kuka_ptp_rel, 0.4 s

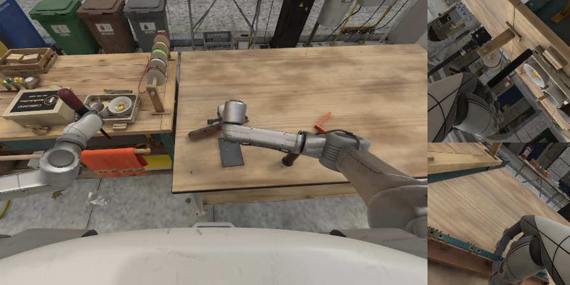R joints 44 30 -71 99 15 -71 74, 627 -40 29, 0 -1 -100, 99 13 0, 0, tips 19 43 121, 23 59 124, 7 49 68, -11 46 60. L joints 9 86 -58 126 -50 -63 34, 519 455 238, 71 70 -8, -70 71 10, 0, tips 24 -69 112, 22 -45 68, 6 -43 69, -11 -41 63. Torso joints 758. Base. Head 0 58. Camera 124 2 681, 53 0 -85, 0 -100 0

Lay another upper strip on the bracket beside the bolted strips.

R: PTP_REL {A1 -0.41, A2 -0.37, A3 -0.19, A4 -0.93, A5 -0.54, A6 0.74, A7 0.02}
R: SET_thumb({thumb_x 0.5, thumb_y 0.1, thumb_z -0.9})
